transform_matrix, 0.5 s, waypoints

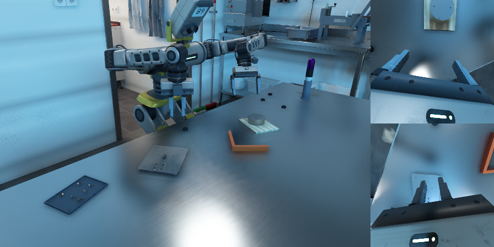R 431 -454 134, 0 1 -100, 70 72 0, 30. L 435 29 95, 31 -27 -91, -65 -76 0, 110. Base. Camera 1098 -1178 521, -60 69 -40, 76 66 0
right matrix: -0.719 0.695 -0.004 0.431 0.695 0.719 0.006 -0.454 0.007 0.001 -1.000 0.134; gripper: 0.030
left matrix: 0.693 -0.652 0.308 0.435 -0.594 -0.758 -0.268 0.029 0.408 0.003 -0.913 0.095; gripper: 0.110
base: 0.000 0.000 0.000

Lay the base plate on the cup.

right matrix: -0.475 0.880 -0.001 0.466 0.880 0.475 -0.002 -0.562 -0.001 -0.002 -1.000 0.047
left matrix: 0.694 -0.651 0.307 0.435 -0.594 -0.759 -0.267 0.029 0.407 0.003 -0.913 0.095
